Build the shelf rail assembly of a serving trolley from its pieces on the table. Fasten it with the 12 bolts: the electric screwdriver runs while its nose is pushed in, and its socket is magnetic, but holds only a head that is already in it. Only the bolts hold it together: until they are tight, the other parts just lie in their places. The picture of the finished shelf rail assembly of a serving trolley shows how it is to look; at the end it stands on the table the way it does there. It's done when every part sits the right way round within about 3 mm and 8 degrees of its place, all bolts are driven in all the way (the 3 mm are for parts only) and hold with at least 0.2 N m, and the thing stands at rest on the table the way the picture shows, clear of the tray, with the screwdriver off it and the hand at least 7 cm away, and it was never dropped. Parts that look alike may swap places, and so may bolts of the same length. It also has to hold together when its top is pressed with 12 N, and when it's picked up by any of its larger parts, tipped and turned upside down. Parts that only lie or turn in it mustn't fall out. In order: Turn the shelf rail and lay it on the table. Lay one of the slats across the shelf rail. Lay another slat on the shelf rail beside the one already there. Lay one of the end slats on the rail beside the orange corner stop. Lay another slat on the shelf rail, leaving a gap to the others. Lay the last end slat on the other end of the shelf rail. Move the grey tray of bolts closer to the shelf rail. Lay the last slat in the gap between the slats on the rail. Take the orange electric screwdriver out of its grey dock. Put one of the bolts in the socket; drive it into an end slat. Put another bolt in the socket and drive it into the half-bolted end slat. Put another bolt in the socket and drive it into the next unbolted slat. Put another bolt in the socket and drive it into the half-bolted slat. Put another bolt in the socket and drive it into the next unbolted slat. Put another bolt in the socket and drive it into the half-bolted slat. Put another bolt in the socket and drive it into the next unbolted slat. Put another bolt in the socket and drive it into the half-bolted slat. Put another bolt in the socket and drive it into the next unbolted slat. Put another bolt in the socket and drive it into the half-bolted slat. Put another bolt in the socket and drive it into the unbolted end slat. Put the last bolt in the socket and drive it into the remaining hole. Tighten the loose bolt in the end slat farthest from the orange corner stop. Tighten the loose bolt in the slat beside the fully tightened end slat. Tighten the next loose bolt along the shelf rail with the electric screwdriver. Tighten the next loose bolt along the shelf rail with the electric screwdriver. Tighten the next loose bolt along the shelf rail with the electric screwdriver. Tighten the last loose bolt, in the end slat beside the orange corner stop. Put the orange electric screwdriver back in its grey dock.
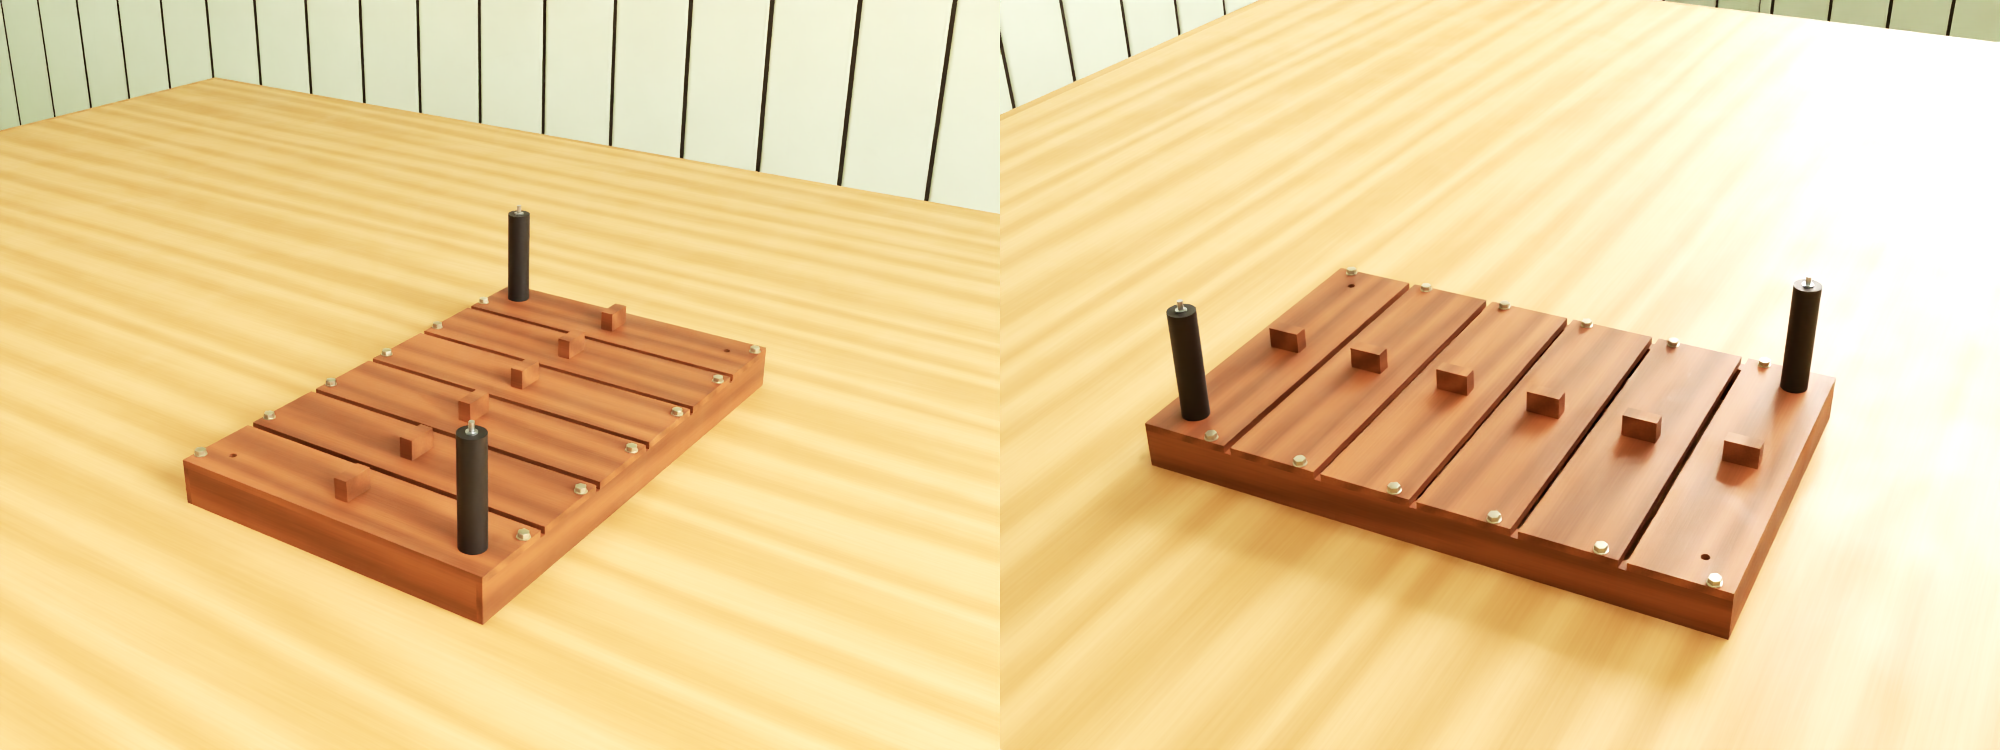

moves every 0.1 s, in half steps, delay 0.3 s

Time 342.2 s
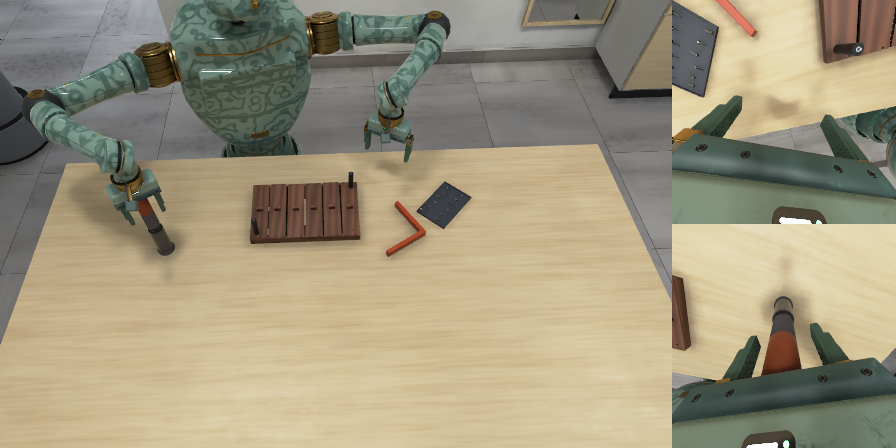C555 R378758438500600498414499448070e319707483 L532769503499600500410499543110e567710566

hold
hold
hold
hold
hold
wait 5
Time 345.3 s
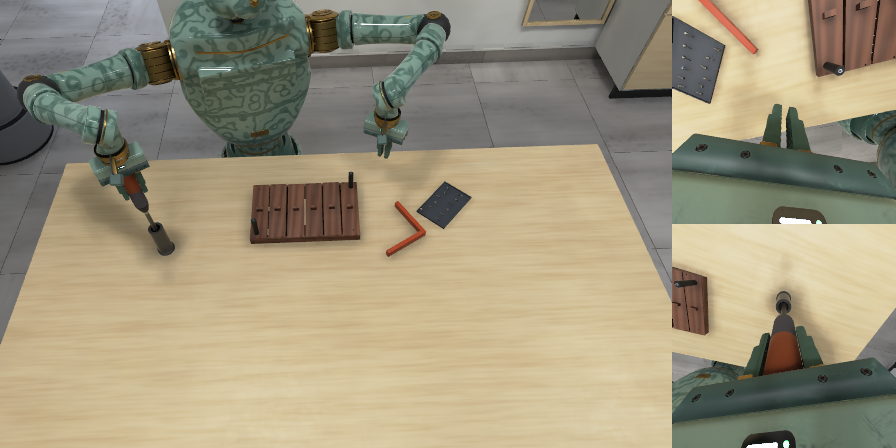C555 R378734438500600498414499448034e321697483 L529764496499600500409499542008e565706559

R502474501
R500488500
hold
hold
hold
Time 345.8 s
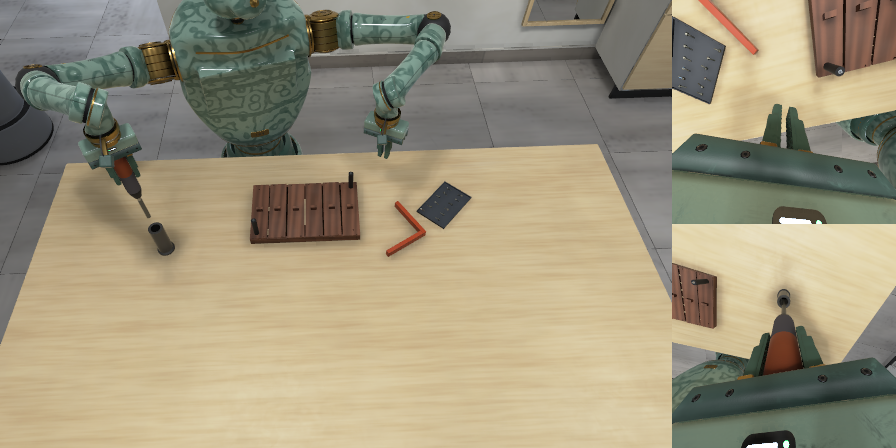C555 R378721438500600498415499448034e324689484 L529764496499600500409499542008e565706559

hold
B501505497
B502518491
B504533483
B507545476
B508552472
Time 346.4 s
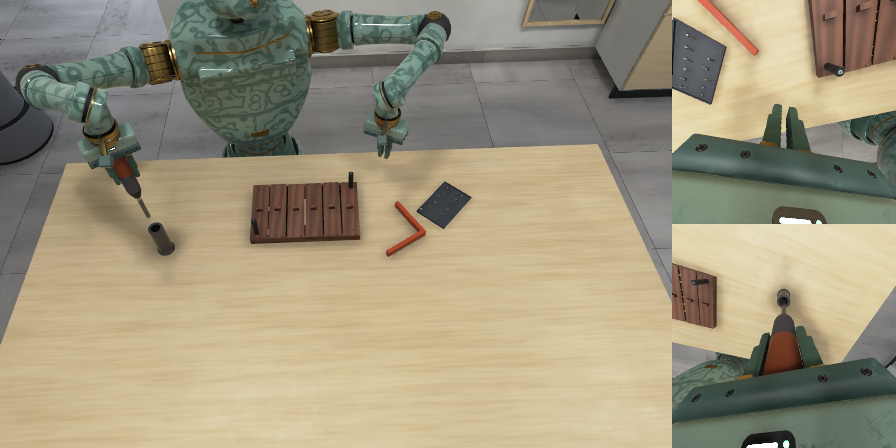C555 R378721439500600498414499449034e325689484 L529763496499600500410499543008e566706559

B508555471
R499496502 B508552473
B507543478
B504530484
B502515492
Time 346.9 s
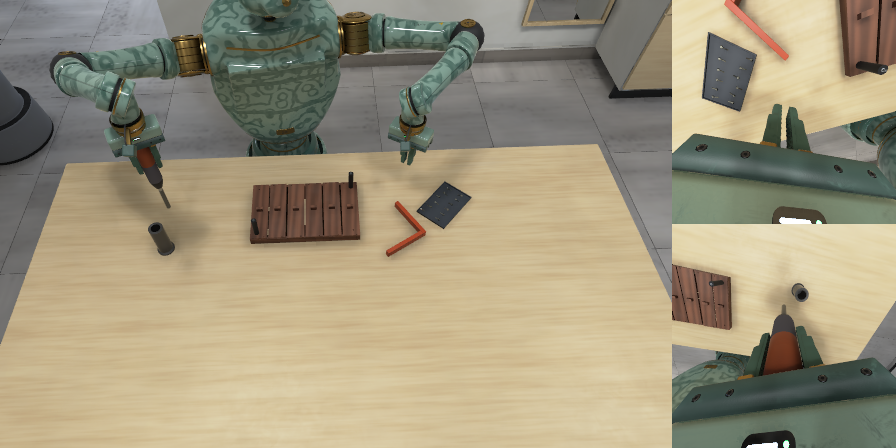C555 R391721447499600498410499457034e340689496 L547764490499600500414499551008e587706550

B500511495
B500519491
B500532484
B500543478
B501550474
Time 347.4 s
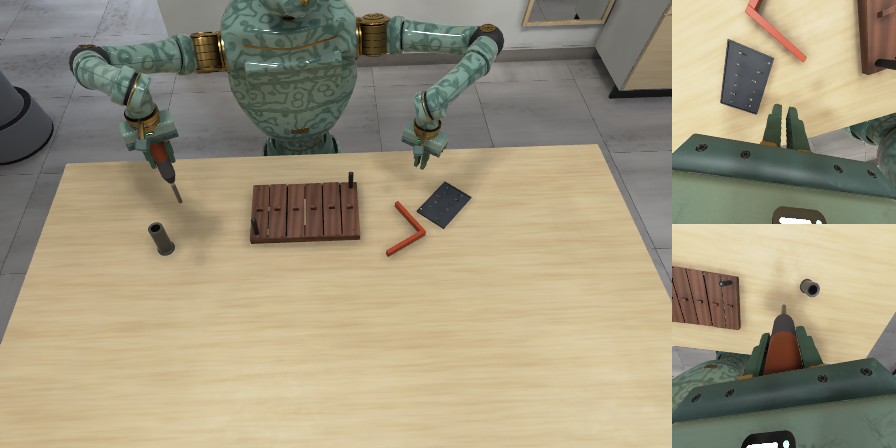C555 R396722450500600498408499461034e350689502 L554763486499600500416499555008e599706544

B501552473
B500549475
B500542479
B500531484
B500517491
